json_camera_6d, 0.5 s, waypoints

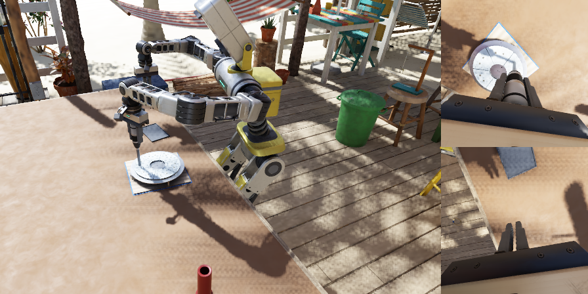R -372 -300 1711, -3 83 55, -88 23 -41, 7. L -325 -35 1291, -4 83 55, -81 -35 47, 33. Base. Camera 873, 4 -83 -55
{"right": {"position": [-0.372, -0.300, 1.711], "rotation": [0.467, 0.501, -0.728, -0.883, 0.234, -0.406], "gripper": 0.007}, "left": {"position": [-0.325, -0.035, 1.291], "rotation": [-0.580, 0.434, -0.689, -0.814, -0.348, 0.466], "gripper": 0.033}, "base": [0.000, 0.000, 0.000]}

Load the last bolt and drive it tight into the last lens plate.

{"right": {"position": [-0.372, -0.300, 1.711], "rotation": [0.467, 0.501, -0.728, -0.883, 0.234, -0.406], "gripper": 0.009}, "left": {"position": [-0.325, -0.031, 1.293], "rotation": [-0.581, 0.434, -0.688, -0.813, -0.350, 0.466], "gripper": 0.023}, "base": [0.000, 0.000, 0.000]}
